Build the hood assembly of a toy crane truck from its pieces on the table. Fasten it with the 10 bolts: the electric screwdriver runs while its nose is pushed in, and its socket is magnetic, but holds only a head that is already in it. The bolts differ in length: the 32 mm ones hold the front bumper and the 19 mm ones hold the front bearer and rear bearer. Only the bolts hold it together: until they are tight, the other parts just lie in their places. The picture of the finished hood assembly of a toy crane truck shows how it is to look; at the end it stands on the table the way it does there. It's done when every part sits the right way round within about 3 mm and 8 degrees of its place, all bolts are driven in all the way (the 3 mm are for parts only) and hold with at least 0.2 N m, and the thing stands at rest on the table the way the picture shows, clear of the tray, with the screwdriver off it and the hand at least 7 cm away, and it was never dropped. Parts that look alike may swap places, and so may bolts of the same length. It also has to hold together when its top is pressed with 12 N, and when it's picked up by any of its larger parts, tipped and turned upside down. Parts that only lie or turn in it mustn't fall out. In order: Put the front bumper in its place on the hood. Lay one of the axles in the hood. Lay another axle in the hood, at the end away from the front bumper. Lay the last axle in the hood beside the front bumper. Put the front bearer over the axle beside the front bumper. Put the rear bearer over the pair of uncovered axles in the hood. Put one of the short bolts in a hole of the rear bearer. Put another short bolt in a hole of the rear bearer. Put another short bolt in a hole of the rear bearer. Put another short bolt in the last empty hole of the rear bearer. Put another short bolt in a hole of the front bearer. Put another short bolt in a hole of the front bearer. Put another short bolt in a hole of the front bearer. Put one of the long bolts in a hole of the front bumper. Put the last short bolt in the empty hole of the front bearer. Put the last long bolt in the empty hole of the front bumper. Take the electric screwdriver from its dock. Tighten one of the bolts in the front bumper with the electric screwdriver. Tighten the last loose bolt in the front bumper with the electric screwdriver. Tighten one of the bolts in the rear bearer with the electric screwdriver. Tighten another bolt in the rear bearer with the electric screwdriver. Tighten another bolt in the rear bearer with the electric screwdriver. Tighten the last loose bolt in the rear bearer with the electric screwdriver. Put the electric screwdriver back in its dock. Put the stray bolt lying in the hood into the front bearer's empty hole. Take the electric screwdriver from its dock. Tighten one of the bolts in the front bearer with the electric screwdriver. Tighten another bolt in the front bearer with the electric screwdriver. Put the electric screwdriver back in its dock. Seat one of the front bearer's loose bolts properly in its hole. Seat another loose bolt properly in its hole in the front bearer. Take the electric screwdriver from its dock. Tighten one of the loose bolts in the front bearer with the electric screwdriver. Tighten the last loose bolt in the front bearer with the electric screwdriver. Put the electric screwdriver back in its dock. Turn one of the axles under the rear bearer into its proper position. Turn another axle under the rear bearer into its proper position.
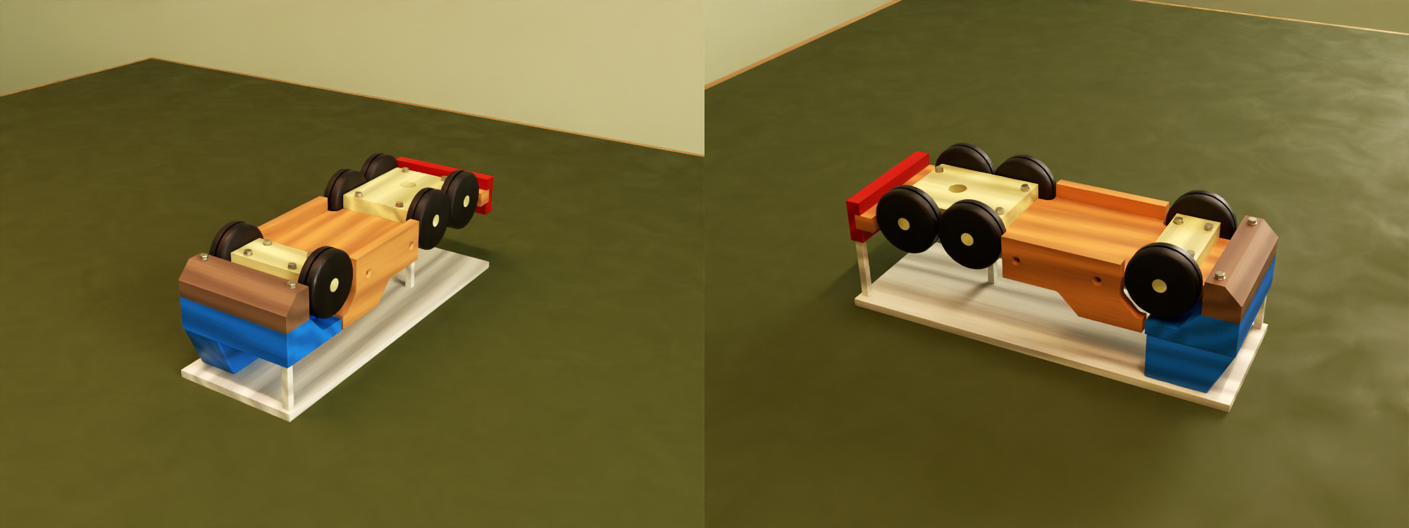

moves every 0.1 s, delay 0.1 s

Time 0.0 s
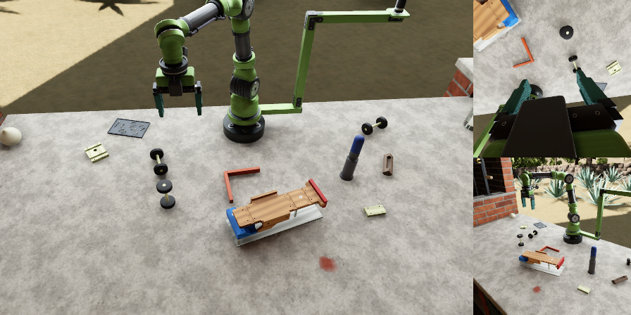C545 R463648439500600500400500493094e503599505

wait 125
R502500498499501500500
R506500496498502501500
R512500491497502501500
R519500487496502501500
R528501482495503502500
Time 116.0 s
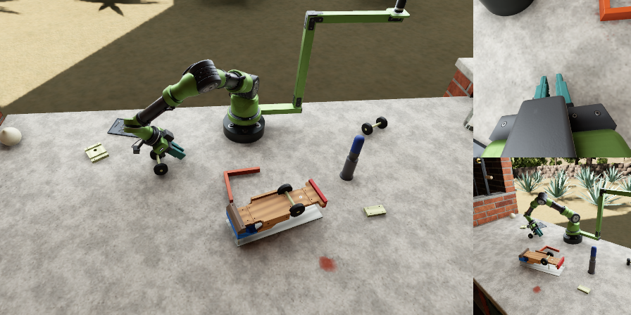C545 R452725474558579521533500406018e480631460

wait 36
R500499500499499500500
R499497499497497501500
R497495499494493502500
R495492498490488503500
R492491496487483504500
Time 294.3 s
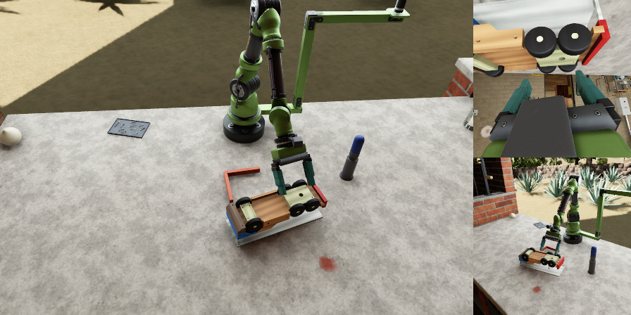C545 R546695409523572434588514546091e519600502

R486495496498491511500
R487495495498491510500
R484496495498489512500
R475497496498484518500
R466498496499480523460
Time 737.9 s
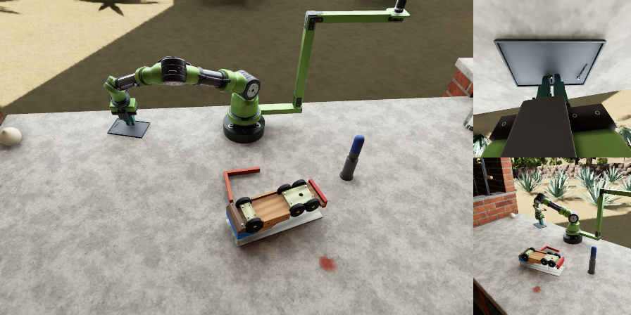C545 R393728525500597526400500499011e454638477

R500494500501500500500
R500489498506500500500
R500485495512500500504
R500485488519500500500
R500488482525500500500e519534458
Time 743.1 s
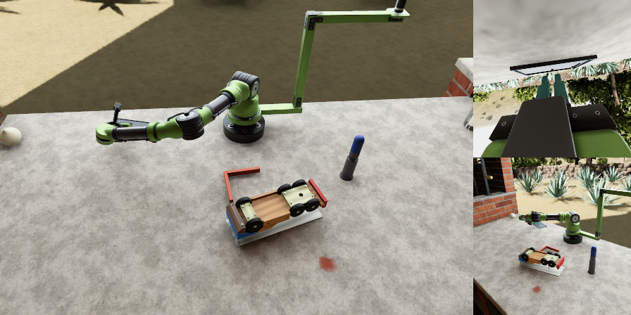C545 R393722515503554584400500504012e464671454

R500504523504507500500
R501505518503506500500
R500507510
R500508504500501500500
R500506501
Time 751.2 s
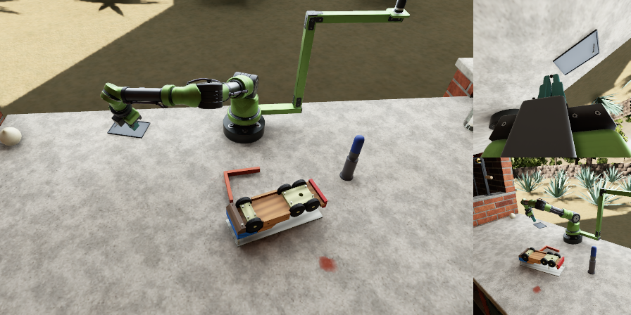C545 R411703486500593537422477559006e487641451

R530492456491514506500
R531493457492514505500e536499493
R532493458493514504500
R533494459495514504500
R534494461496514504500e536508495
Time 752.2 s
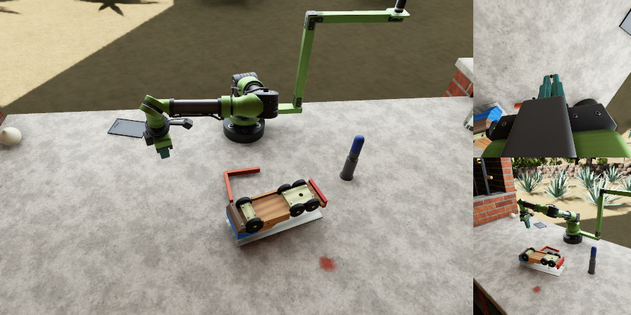C545 R446697444497598518465482592006e522645446

R540497467499514504500
R541497468499514504500e530517504
R541497469499515504500
R542498470500515504500
R543498472500514505500
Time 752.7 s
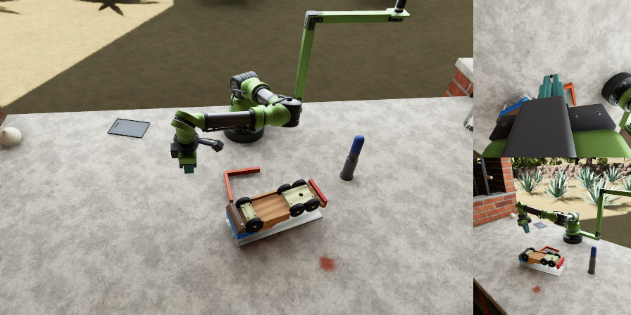C545 R470695425493598519495481598006e542655449

R544498473500515506500e523518507
R544499473500515506500
R544500474500515507500
R544501476499516508500
R545501477498517510500e517508510
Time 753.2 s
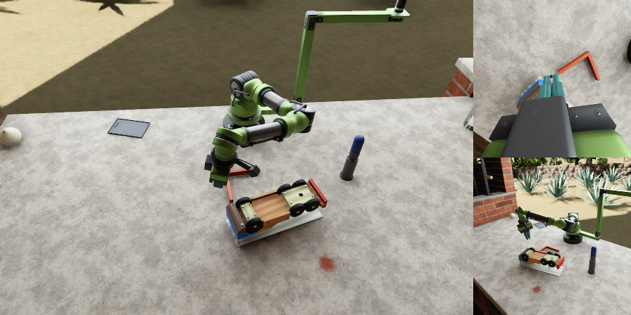C545 R494695411486597521525483595006e553664453

R545502478498518512500e516504511
R541503481496518514500e515507510
R535505484495517514500e513511508
R522509490495514512500e509513506
R510513496497509508500
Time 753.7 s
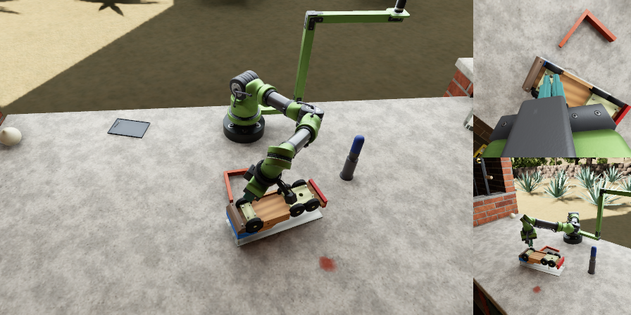C545 R513696402471593522553497585006e559667457

R503514499498505504500
R501511500
R500506500
hold
hold
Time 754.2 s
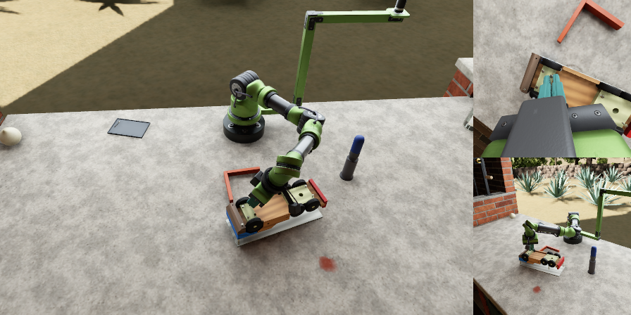C545 R514702402467592522559502581006e561673458

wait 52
R500501500
R500502500
R500502500
hold
R500502500
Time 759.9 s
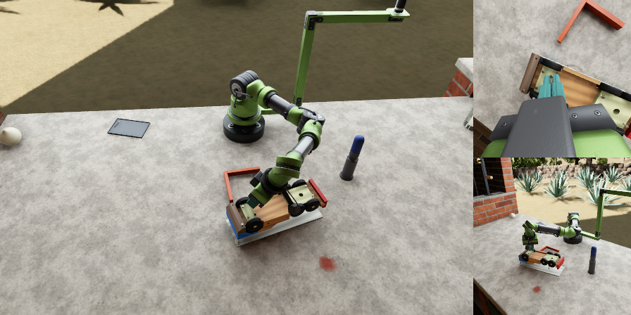C545 R514702402467592522559502581006e561674458

hold
R500501500
R500501500
hold
hold
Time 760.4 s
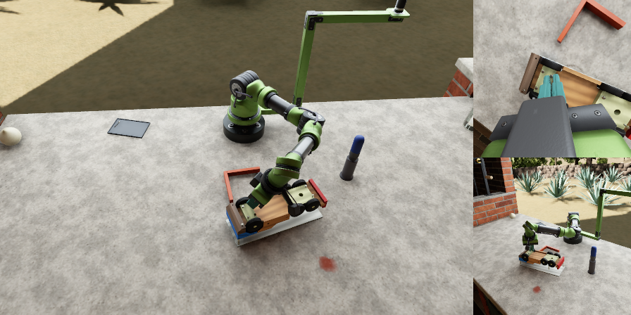C545 R514703402467592522559502581006e561674458

hold
hold
Re504478505
hold
R501501499
hold
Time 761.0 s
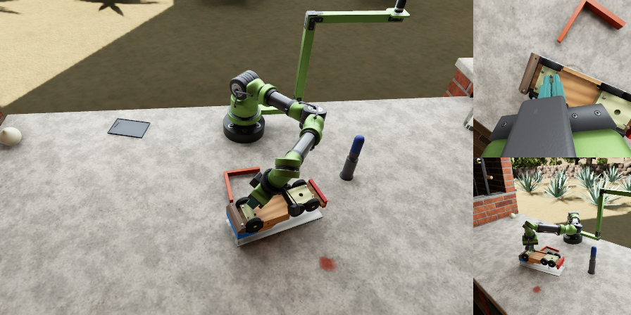C545 R514703402467592522559502581006e562669459

R500501500
R500502500
hold
R500502500
hold
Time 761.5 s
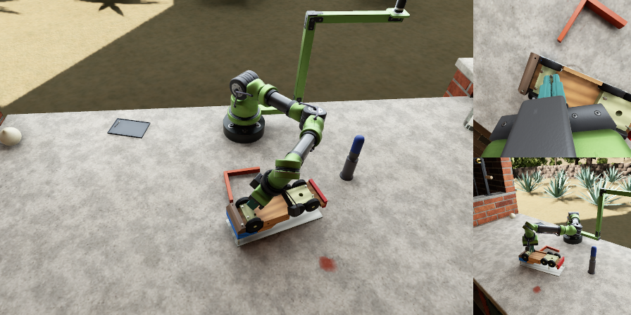C545 R514704402467592522559502581006e562669459

R500501500
R500501500
hold
hold
hold
Re501476505
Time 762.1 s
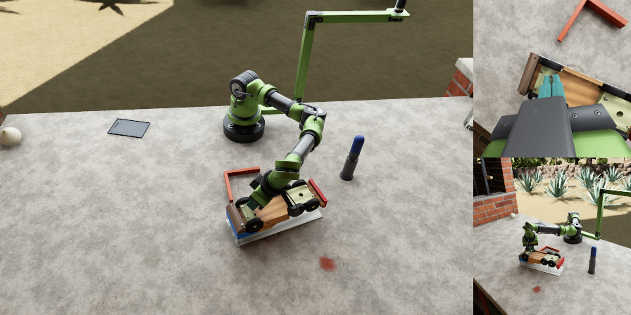C545 R514705402467592522559502581006e562670459

hold
hold
R500502500
R500502500
R500502500
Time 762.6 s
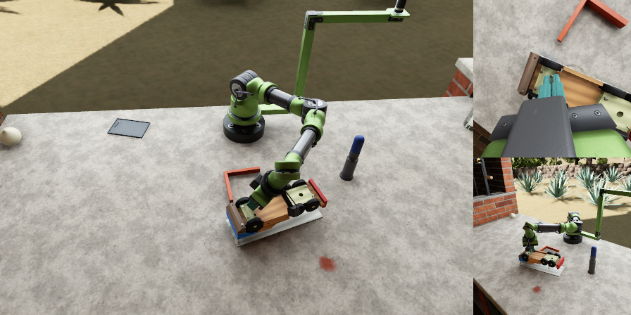C545 R514705402467592522559502581006e562664460

R500502500
R500502500
hold
hold
hold
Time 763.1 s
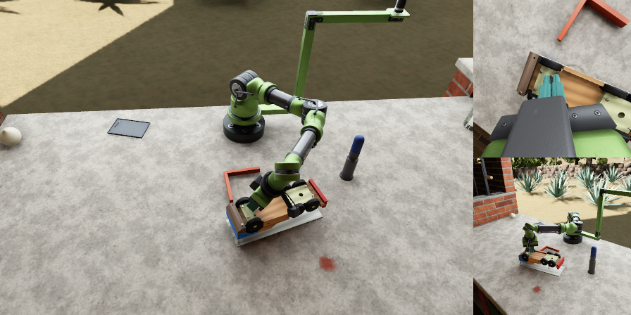C545 R514706402467592522559502581006e562664460

hold
hold
Re499484503
R500500500500500500515
R500500500500499500504
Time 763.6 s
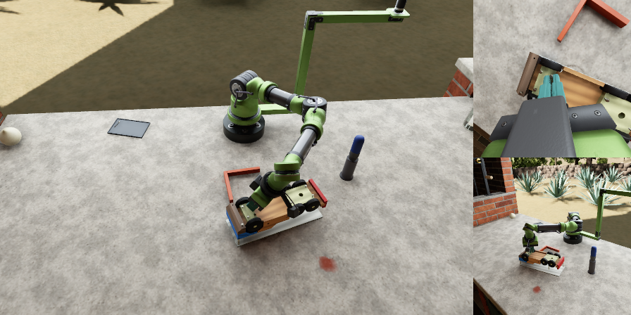C545 R514706402467592522559502581006e562660461

R500500500
hold
hold
hold
hold
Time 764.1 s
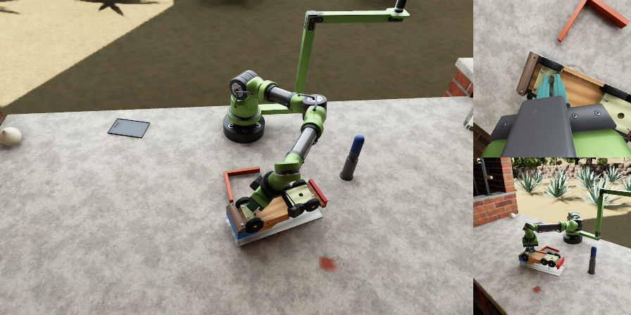C545 R514706402467592522558502581010e562660461

hold
hold
hold
hold
hold
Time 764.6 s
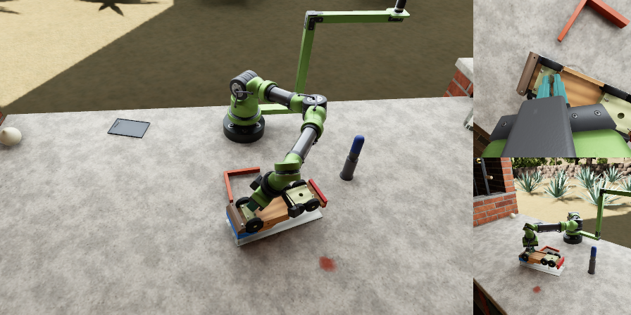C545 R514706402467592522558502581010e562660461

hold
hold
hold
hold
hold
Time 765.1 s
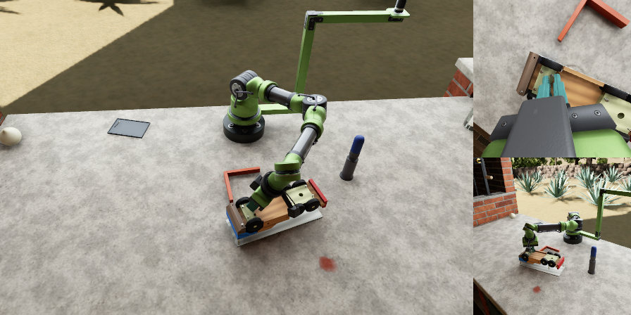C545 R514706402467592522558502581010e562660461

hold
hold
hold
hold
hold
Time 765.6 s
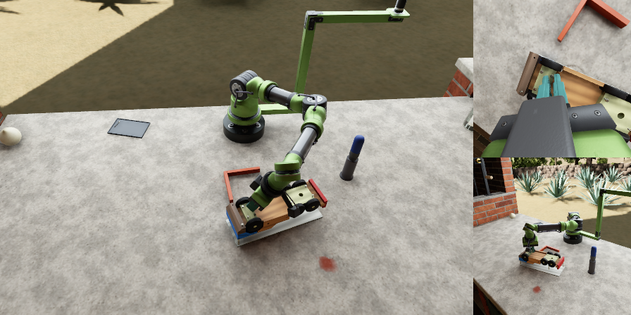C545 R514706402467592522558502581010e562660461

hold
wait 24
R500499500
R500497500
R501493499
R502489498
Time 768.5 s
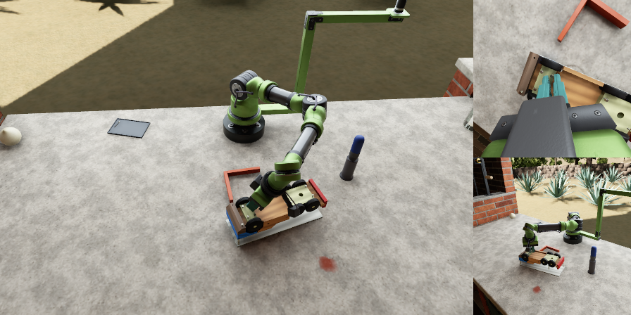C545 R514705402467592522558502581010e562660461

R502489499
R501491499
R501495499
hold
hold
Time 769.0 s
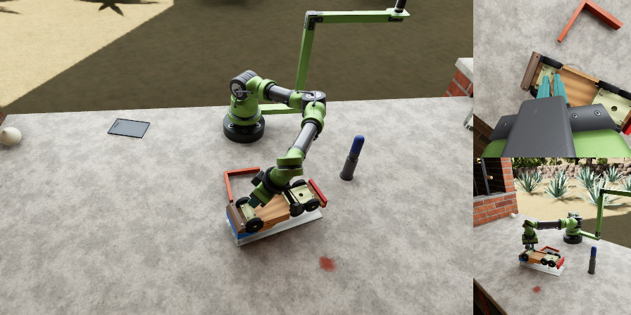C545 R515700401467592522558502581010e561657461

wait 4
Re499493501
Re496481503
Re492473505
Re490472504
Re488473504
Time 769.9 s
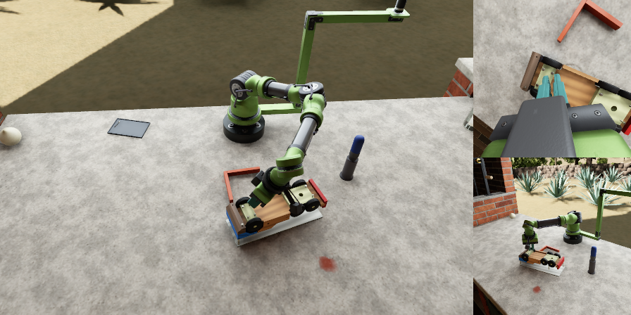C545 R515701401467592522558501581010e558647462

Re486473503
Re484475503
Re482477502
Re481478501
Re480480501
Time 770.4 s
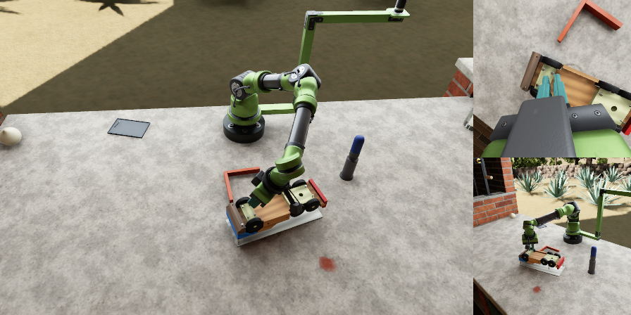C545 R515701401467592522558501581010e549634464

Re479482500
Re478484499
Re478486499
Re478488498
Re478490498
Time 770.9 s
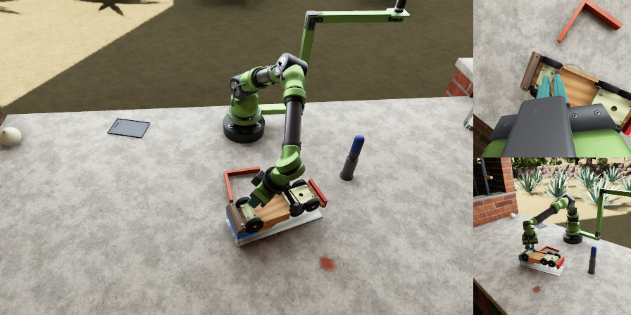C545 R515700401467592522558501581010e538626463

Re478491498
hold
hold
hold
hold
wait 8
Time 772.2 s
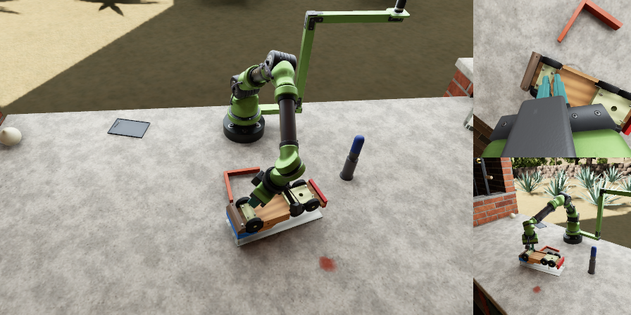C545 R515700401467592522558501581010e532624463

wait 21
R499499500499501500500
R496498501498504500500
R490497503496507500500
R480496506495509501500
R470497509494510501500e486486510
R462497513494511500500
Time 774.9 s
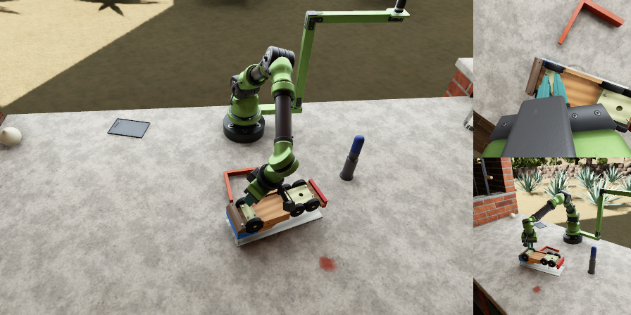C545 R510699403468593520565506576010e531621465

R456498516493512500516
R453498518493512500500
R452499520494511500500
R451500522494511500500
R452501523494511500500
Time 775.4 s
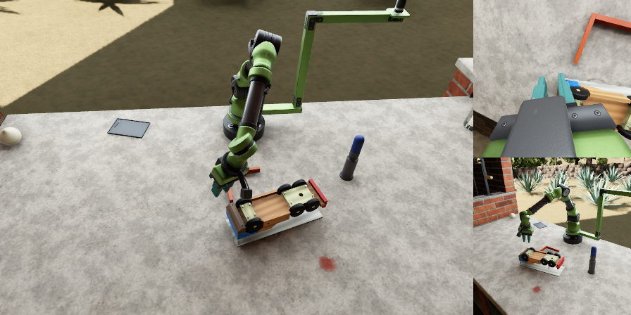C545 R484698412472595515581515557026e519612473

R453500525495510500500
R455500526495510500500
R456501528495510499500
R457501529496510499500
R457501530496509499500
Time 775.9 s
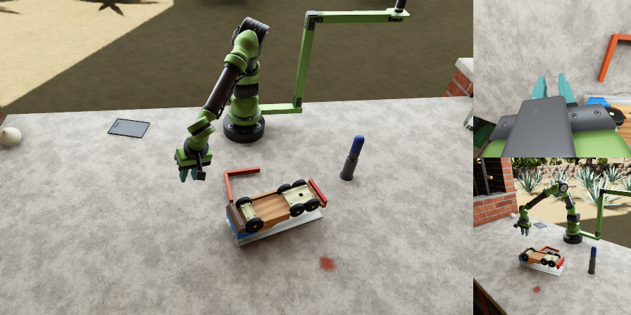C545 R460699426476597510590518539026e510608479

R458501530495509500500
R459502532495510500500
R459502534496510499500
R459503536496509499500
R461503537496509499500
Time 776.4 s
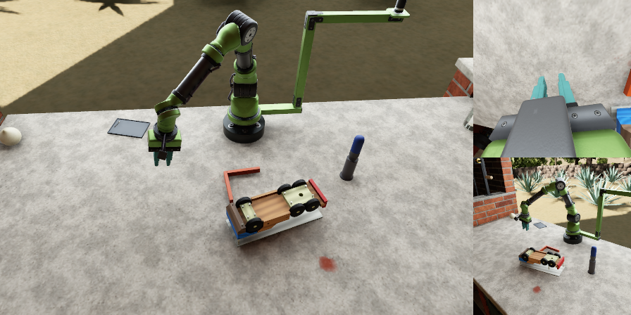C545 R437700444479598506596519521026e502606483

R463503537496510499500
R464503538496510499500
R465503539496509499500
R467504540496509499500
R468505541496510499500
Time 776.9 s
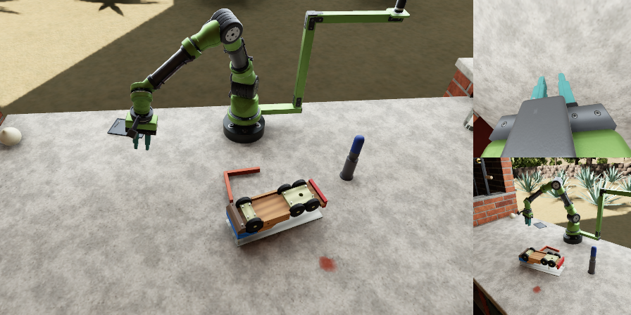C545 R418702464482598502598518502026e491607486

R468506542496510499500
R470506543496510499500
R472507543496510498500
R473508543497510498500
R474508544497510498500
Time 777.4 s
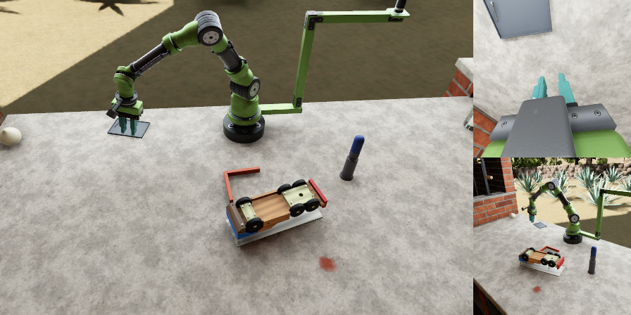C545 R402705487485599498597514482026e477611489

R476509546496510498500e471515505
R477511547496511498500e470520500
R479513546496512498500e468525498
R481516545496512498500e466529499
R483519544496512498500e465535498
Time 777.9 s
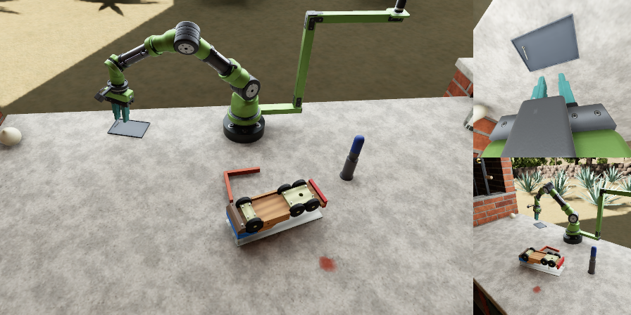C545 R390710509488599494593508464026e463619490

R486521540496512497500e465544493
R491523530497511497500e469549488
R494521518498508498500e477545488
R496516508498505499500e487531491
R498510503499503500500
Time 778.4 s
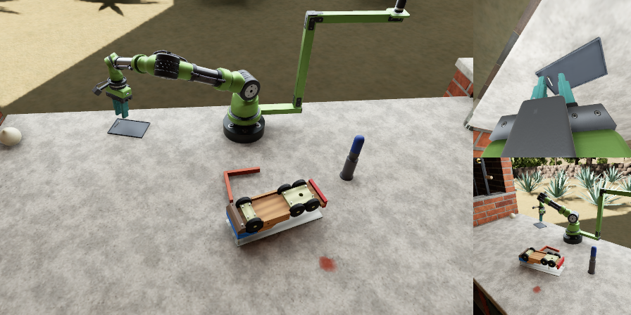C545 R384722528492599489584501445026e445645486

R500505501
hold
R500500500
hold
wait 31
R500500499e499504498
